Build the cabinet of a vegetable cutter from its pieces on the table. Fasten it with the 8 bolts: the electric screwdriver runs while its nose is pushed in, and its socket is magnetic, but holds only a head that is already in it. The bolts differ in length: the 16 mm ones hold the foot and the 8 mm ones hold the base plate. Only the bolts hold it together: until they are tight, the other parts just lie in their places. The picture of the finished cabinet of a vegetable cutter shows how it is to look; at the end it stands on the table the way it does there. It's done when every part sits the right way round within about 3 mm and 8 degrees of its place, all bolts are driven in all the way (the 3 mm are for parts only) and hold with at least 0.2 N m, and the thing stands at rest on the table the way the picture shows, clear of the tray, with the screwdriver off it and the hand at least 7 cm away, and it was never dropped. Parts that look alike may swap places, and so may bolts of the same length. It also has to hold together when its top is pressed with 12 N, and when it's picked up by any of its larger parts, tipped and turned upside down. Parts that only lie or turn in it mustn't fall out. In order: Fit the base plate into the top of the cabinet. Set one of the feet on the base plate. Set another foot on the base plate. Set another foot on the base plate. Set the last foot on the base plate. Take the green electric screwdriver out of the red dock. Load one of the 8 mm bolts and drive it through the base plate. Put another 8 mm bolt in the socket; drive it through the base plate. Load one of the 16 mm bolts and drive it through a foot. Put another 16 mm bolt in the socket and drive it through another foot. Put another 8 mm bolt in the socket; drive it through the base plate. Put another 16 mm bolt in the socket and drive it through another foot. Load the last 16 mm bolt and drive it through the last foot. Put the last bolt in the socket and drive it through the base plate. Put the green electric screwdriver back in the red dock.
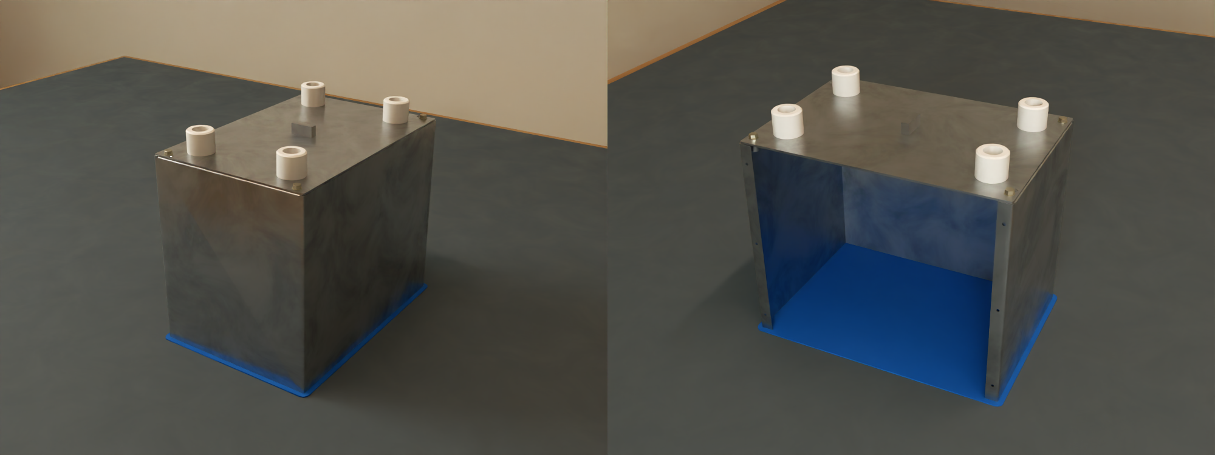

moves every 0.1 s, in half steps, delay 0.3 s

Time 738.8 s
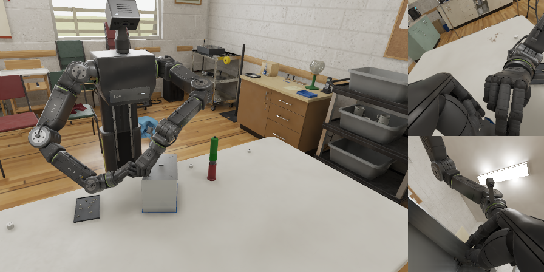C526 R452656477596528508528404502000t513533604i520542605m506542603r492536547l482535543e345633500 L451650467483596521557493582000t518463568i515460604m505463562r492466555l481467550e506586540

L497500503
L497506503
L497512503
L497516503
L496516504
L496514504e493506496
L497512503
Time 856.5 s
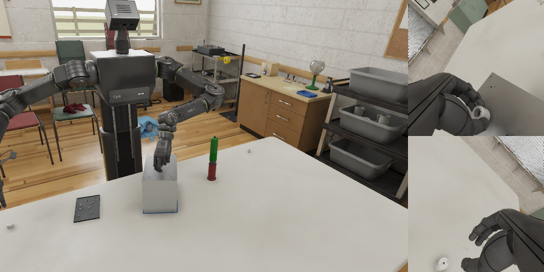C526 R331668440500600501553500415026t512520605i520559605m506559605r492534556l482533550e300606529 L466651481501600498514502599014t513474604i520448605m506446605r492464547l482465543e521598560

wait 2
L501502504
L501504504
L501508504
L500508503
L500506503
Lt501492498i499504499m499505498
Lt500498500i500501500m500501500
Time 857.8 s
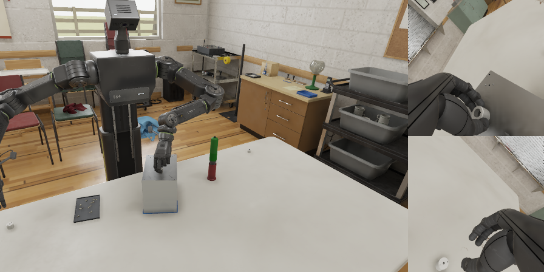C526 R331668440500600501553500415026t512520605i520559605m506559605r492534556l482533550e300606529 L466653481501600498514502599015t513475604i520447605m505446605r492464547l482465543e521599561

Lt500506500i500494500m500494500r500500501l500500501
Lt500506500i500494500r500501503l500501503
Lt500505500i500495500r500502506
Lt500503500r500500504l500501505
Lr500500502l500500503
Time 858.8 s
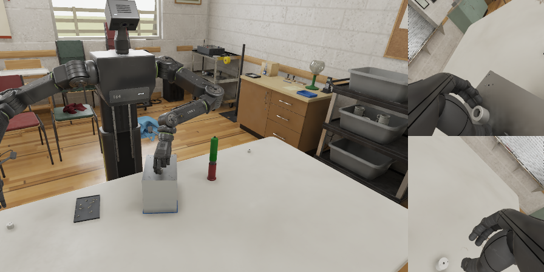C526 R331668440500600501553500415026t512520605i520559605m506559605r492534556l482533550e300606529 L466653481501600498514502599032t513483604i520439605m506438605r492466553l482466548e521599560

Lr500500502
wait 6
L500498503500508500500
L500498503500522500500
L500500503500546500500
L501500504501568499500
L503500503501586499500
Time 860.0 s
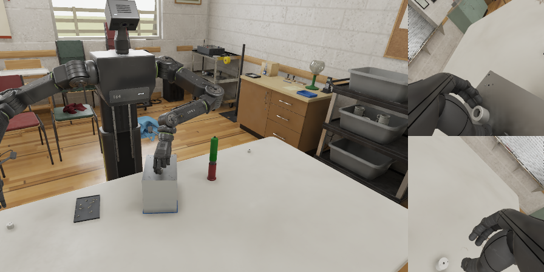C526 R331668440500600501553500415026t512520605i520559605m506559605r492534556l482533550e300606529 L466653481501600498515502599032t513483604i520439605m506438605r492466556l483467550e521599560

L501496501501594499500
L501496499500596500500
L501494499500596500500
L500494500500598500500
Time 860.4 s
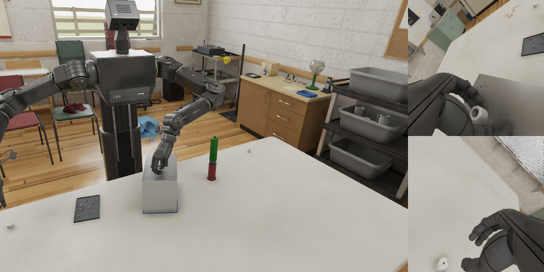C526 R331668440500600501553500415026t512520605i520559605m506559605r492534556l482533550e300606529 L466654482502600499546500589032t513483604i520439605m506438605r492466556l483467550e522594560

L497496503499598501500
L499496504500592503500
L499496504500576503500
L499496504500554500500
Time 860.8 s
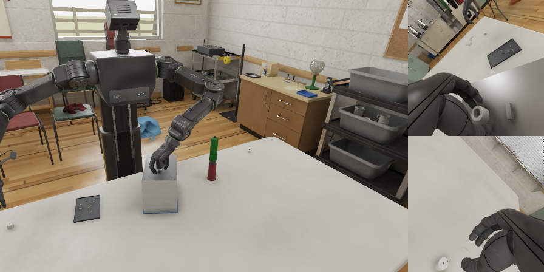C526 R331668440500600501553500415026t512520605i520559605m506559605r492534556l482533550e300606529 L467653481502600499585499552032t513483604i520439605m506438605r492466556l483467550e520593556

Le483496478
hold
hold
hold
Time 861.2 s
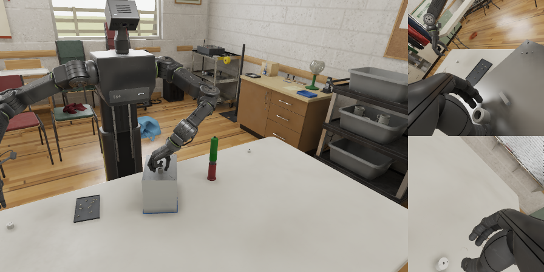C526 R331668440500600501553500415026t512520605i520559605m506559605r492534556l482533550e300606529 L467653481500600498600500509032t513483604i520439605m506438605r492466556l483467550e514596550

hold
hold
hold
hold
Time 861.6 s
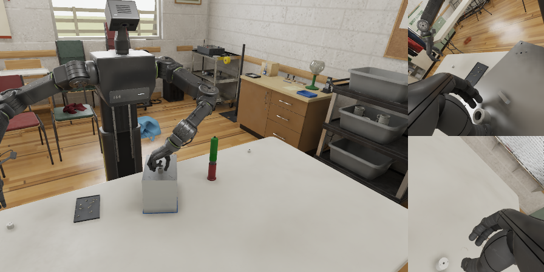C526 R331668440500600501553500415026t512520605i520559605m506559605r492534556l482533550e300606529 L467653482501600498600499504032t513483604i520439605m506438605r492466556l483467550e513596549

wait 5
L501500501
L503500500501500501500
hold
L506500500504500501500
hold
hold
hold
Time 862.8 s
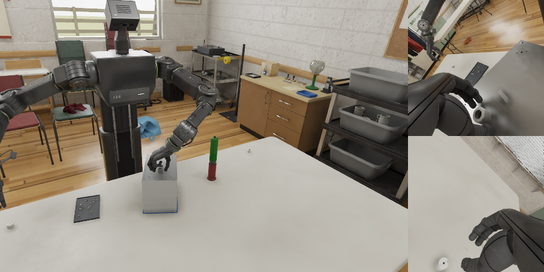C526 R331668440500600501553500415026t512520605i520559605m506559605r492534556l482533550e300606529 L467653481500600499600500504032t513483604i520439605m506438605r492466556l483467550e513596549

Lt500499500m500501500
Lt500494500i499505500m500506500
Lt500489500i499511500m500511500
Lt500496500i500504501m500503500
Lt500495499i500501500m499502499r500500499l500500499
Lt501490497i499502499m499504498r500500497l500500498
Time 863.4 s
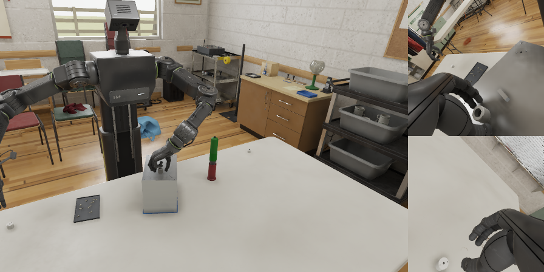C526 R331668440500600501553500415026t512520605i520559605m506559605r492534556l482533550e300606529 L467653481500600500600500504029t513482604i520439605m506439605r492466556l483467550e512596548

Lt501485496i499507498m499508498
Lm500507498l500500498
Lt501489497r500500498l501500498
Lt501488496m500507497r500500498
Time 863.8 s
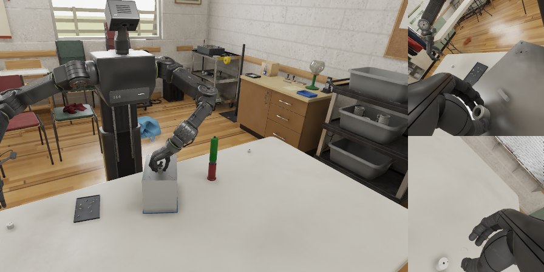C526 R331668440500600501553500415026t512520605i520559605m506559605r492534556l482533550e300606529 L467653481500600500600500504018t513476604i520444605m505444605r492466555l482467550e512596548

Lr500500498l500500498
Lr500500498l500500498
Lt500488496r500500498
Lr500500498l500499498
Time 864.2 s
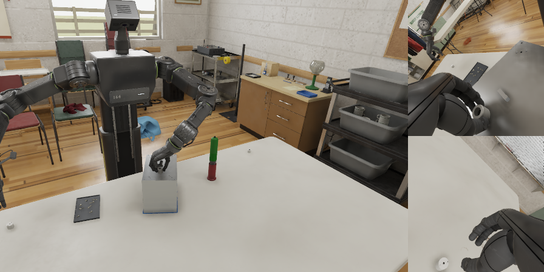C526 R331668440500600501553500415026t512520605i520559605m506559605r492534556l482533550e300606529 L467653481500600500600500504015t513473604i520446605m505446605r492466552l483467547e512596548

Lr499499498
hold
Ll500499499
Lr500499499
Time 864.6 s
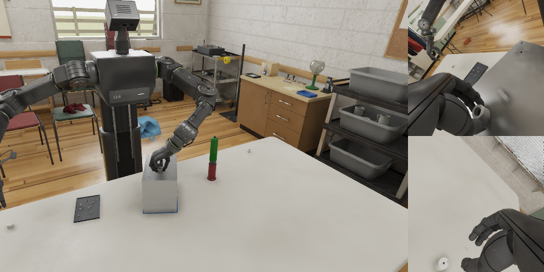C526 R331668440500600501553500415026t512520605i520559605m506559605r492534556l482533550e300606529 L467653481500600500600500504014t513473604i520446605m505446605r492466549l482467544e512596548

hold
Lr500499499l500499499
Lr500499499
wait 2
L500496503
L500494503
L500488503500498500500
L500480506500494500500
L500468503500486500500
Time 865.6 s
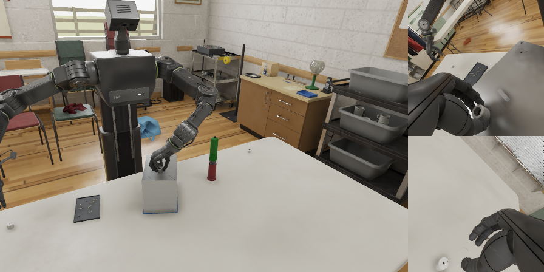C526 R331668440500600501553500415026t512520605i520559605m506559605r492534556l482533550e300606529 L467653481500600500600500504014t513473604i520446605m505446605r492464547l482465542e512596548

L500456503500476500500
L497450500500466500500
L497448500499458501500
L493452499499454501500e526464520
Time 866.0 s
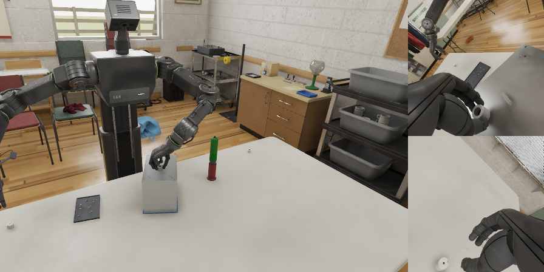C526 R331668440500600501553500415026t512520605i520559605m506559605r492534556l482533550e300606529 L467650481500600501600499509014t513473604i520446605m505446605r492464547l482465542e513594549

L491458497499452501500
L490468496500450500500
L490476493500450500500
L489482492500450500500
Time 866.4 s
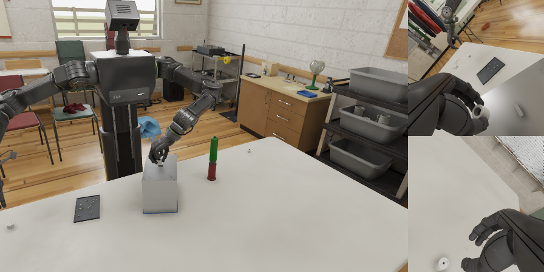C526 R331668440500600501553500415026t512520605i520559605m506559605r492534556l482533550e300606529 L467642481500600500596500528014t513473604i520446605m505446605r492464547l482465542e518590552

L489486492499452501500
L486492492499452501500
L487496490499452501500
L487502490500450500500
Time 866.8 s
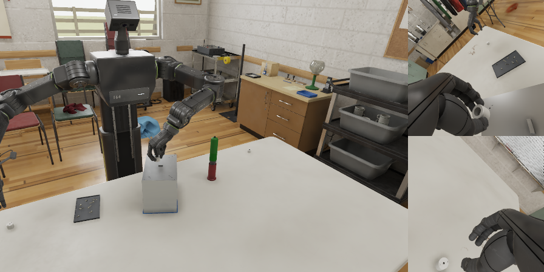C526 R331668440500600501553500415026t512520605i520559605m506559605r492534556l482533550e300606529 L465638479501600501582499557014t513473604i520446605m505446605r492464547l482465542e520584554

L486506489500450500500
L486510489500450500500e489486483
L486514489499450501500
L487514490499450501500
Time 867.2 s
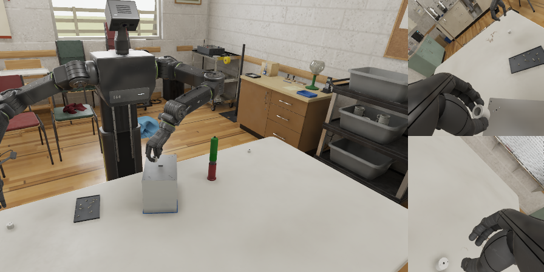C526 R331668440500600501553500415026t512520605i520559605m506559605r492534556l482533550e300606529 L462637477500600501563499578014t513473604i520446605m505446605r492464547l482465542e520581554

L486514492499450501500
L487516493500450500500
L487516493500450500500t500489497
L489518494500450500500
